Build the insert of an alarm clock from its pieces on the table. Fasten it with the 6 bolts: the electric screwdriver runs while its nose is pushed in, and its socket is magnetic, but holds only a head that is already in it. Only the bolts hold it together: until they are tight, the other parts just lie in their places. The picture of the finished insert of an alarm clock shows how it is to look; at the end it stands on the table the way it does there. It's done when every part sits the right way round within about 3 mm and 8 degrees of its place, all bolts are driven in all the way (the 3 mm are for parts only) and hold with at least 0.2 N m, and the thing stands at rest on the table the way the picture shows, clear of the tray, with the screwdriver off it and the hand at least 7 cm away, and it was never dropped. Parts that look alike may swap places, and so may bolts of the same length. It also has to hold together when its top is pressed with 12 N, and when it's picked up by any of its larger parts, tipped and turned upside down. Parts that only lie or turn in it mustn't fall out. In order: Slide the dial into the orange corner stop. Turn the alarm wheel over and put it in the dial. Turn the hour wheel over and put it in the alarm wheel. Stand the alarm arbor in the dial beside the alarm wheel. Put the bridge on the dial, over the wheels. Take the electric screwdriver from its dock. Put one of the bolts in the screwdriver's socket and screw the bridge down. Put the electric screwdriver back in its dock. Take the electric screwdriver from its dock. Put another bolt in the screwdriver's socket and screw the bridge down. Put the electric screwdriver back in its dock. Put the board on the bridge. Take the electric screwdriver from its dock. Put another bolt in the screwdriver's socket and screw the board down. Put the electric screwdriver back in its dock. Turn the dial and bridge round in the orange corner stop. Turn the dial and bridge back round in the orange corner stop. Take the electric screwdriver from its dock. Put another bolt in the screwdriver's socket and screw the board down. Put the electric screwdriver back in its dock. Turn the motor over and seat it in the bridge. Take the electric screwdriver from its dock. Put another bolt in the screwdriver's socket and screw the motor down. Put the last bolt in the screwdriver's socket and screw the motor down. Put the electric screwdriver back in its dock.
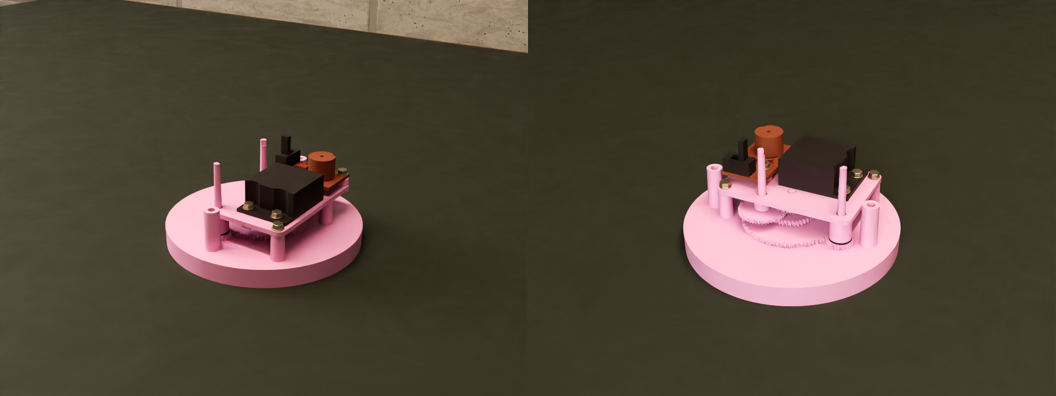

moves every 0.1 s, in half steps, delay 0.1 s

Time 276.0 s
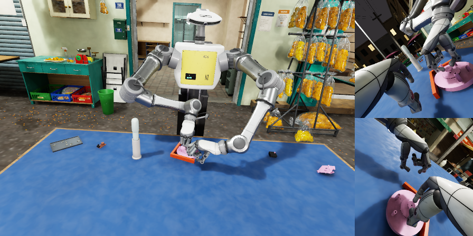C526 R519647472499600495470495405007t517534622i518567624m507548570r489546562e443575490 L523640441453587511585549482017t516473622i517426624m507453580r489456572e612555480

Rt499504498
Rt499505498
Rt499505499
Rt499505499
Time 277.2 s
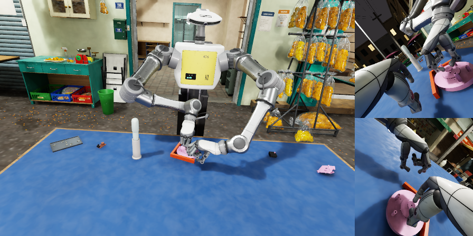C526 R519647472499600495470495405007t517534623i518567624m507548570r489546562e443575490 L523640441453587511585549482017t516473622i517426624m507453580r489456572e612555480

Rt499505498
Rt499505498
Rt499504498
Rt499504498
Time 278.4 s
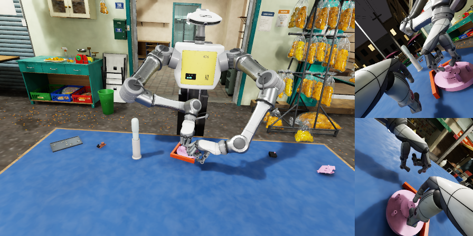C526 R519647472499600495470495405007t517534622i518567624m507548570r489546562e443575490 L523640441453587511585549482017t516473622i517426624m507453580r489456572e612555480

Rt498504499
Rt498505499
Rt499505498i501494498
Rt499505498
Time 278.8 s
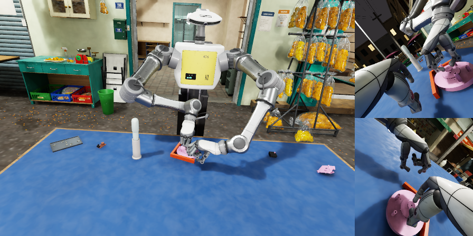C526 R519647472499600495470495405007t517534622i518567624m507548570r489546562e443575490 L523640441453587511585549482017t516473622i517426624m507453580r489456572e612555480

Rt499505498
Rt499506498
Rt499506499
Rt499506499
Rt499506498
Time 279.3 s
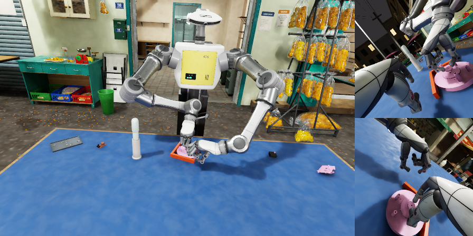C526 R519647472499600495470495405007t517534622i518567624m507548570r489546562e443575490 L523640441453587511585549482017t516473622i517426624m507453580r489456572e612555480

Rt499506498
Rt499506498
Rt499505498
R499500502t499505498
Rt499505498
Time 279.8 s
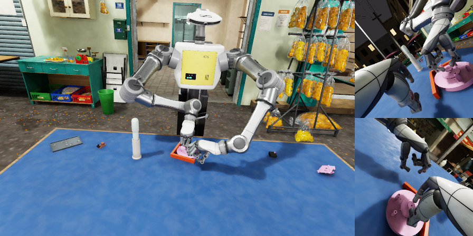C526 R519647472499600495470495405007t517534623i518567624m507548570r489546562e443575490 L523640441453587511585549482017t516473622i517426624m507453580r489456572e612555480

R500502500t499506498
Rt499506498
Rt499506498
R500500503t499506498
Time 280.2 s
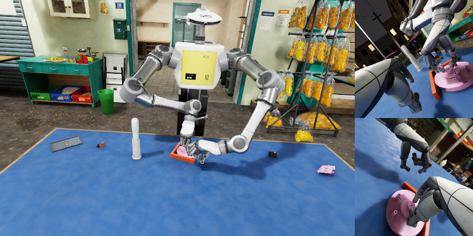C526 R519648471499600495470495405007t517534622i518567624m507548570r489546562e443575490 L523640441453587511585549482017t516473622i517426624m507453580r489456572e612555480

Rt499506498
R500500503t499506498
R502500501t499506498
R500500503t499506498
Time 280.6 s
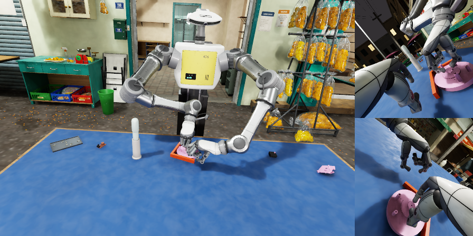C526 R519648471499600495470495405007t517534622i518567624m507548570r489546562e444576491 L523640441453587511585549482017t516473622i517426624m507453580r489456572e612555480

Rt499506498
Rt499505498
Rt499505498
Rt499506498
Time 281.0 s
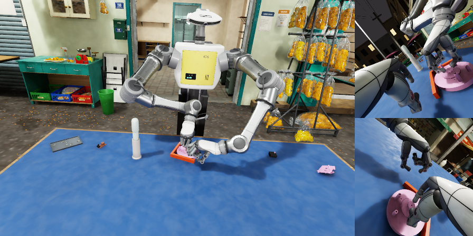C526 R519648471499600495470495405007t517534622i518567624m507548570r489546562e444576491 L523640441453587511585549482017t516473622i517426624m507453580r489456572e612555480

Rt499506499
Rt499506499
Rt499506499
Rt499506498
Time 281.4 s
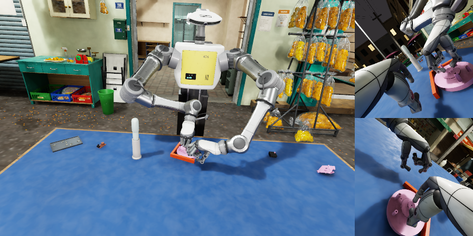C526 R519648472499600495470495405007t517534623i518567624m507548570r489546562e444576491 L523640441453587511585549482017t516473622i517426624m507453580r489456572e612555480

R500500500t499506498
Rt499506498
Rt498505498
Rt498505498
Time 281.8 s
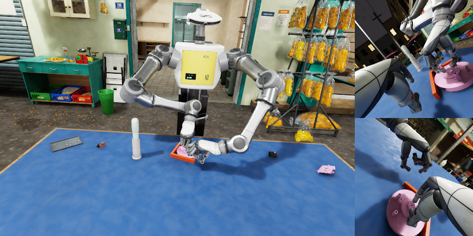C526 R519648471499600495470495405007t517534622i518567624m507548570r489546562e444576491 L523640441453587511585549482017t516473622i517426624m507453580r489456572e612555480

Rt498506498
Rt499506499
Rt499506499
Rt499506498
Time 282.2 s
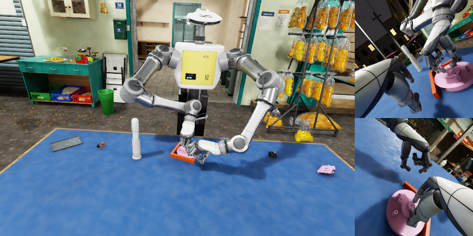C526 R519648471499600495470495405007t517534622i518567624m507548570r489546562e444576491 L523640441453587511585549482017t516473622i517426624m507453580r489456572e612555480

Rt499506498
Rt498506498
Rt498505498
Rt498505498
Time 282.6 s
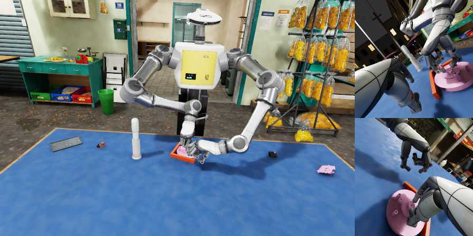C526 R519648471499600495470495405007t517534622i518567624m507548570r489546562e444576491 L523640441453587511585549482017t516473622i517426624m507453580r489456572e612555480

Rt498506498
Rt498506499
Rt498506499
Rt498506498
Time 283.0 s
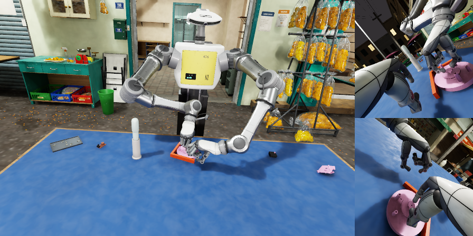C526 R519648471499600495470495405007t517534622i518567624m507548570r489546562e444576491 L523640441453587511585549482017t516473622i517426624m507453580r489456572e612555480

Rt498506498
Rt498506498
Rt498505498
Rt498505498
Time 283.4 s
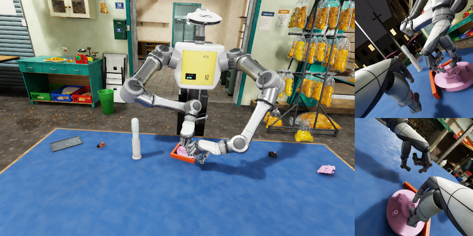C526 R519648471499600495470495405007t517534622i518567624m507548570r489546562e444576491 L523640441453587511585549482017t516473622i517426624m507453580r489456572e612555480

Rt498506498
Rt498506498
Rt498506499
Rt498506499
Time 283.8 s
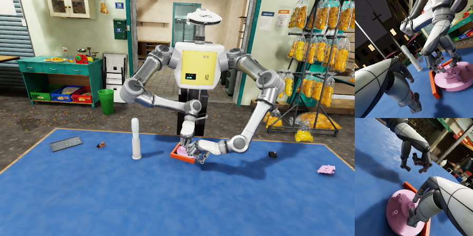C526 R519648471499600495470495405007t517534622i518567624m507548570r489546562e444576491 L523640441453587511585549482017t516473622i517426624m507453580r489456572e612555480

Rt498506498
Rt498506498
Rt498506498
Rt498505498
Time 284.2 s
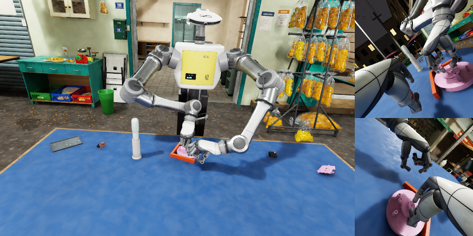C526 R519648471499600495470495405007t517534622i518567624m507548570r489546562e444576491 L523640441453587511585549482017t516473622i517426624m507453580r489456572e612555480

Rt498505498
Rt498506498
Rt498506498
Rt498506499
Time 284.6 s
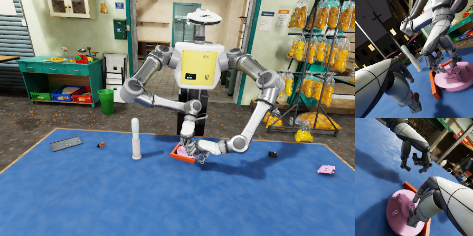C526 R519648471499600495470495405007t517534622i518567624m507548570r489546562e444576491 L523640441453587511585549482017t516473622i517426624m507453580r489456572e612555480

Rt498506498
Rt498506498
Rt498506498
Rt498506498
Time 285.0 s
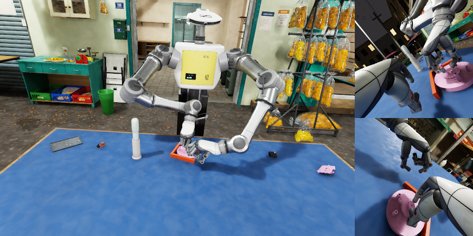C526 R519648471499600495470495405007t517534622i518567624m507548570r489546562e444576491 L523640441453587511585549482017t516473622i517426624m507453580r489456572e612555480

R502496501503500507500t498506498
R502494501504500512500t498505498
Rt498505498e519490491
R502496501t498506498
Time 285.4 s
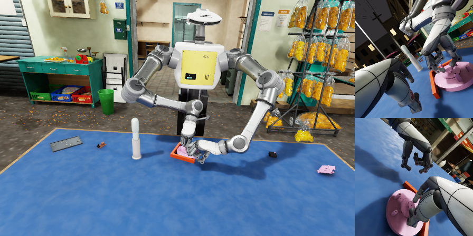C526 R519647471494600497470495405007t517534622i518567624m507548570r489546562e446575490 L523640441453587511585549482017t516473622i517426624m507453580r489456572e612555480

Rt498506498
Rt498506499
Rt498506499
Rt498506498
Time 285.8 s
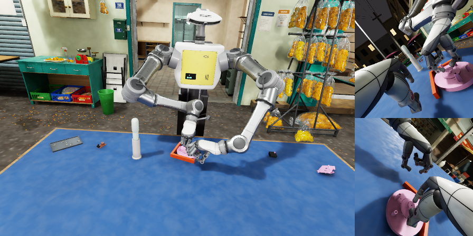C526 R519647471493600497470495405007t517534623i518567624m507548570r489546562e447574489 L523640441453587511585549482017t516473622i517426624m507453580r489456572e612555480

Rt498506498
R499500502t498506498
R498500503t498506498
R498500503t498506498
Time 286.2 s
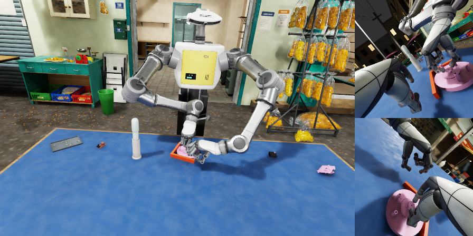C526 R519647471493600497470495405007t517534623i518567624m507548570r489546562e446574489 L523640441453587511585549482017t516473622i517426624m507453580r489456572e612555480

Rt498506498
R499500502t498506498
Rt498506498
R500500500t498506498
R502500501t498506498
Rt498505498
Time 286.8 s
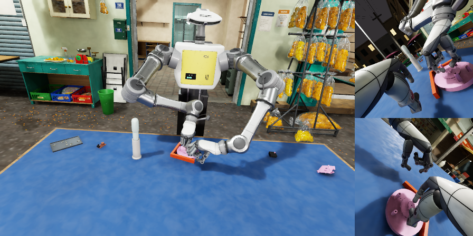C526 R519648471493600497470495405007t517534623i518567624m507548570r489546562e446574489 L523640441453587511585549482017t516473622i517426624m507453580r489456572e612555480

Rt498505498
Rt498506498
Rt498506498
Rt498506498
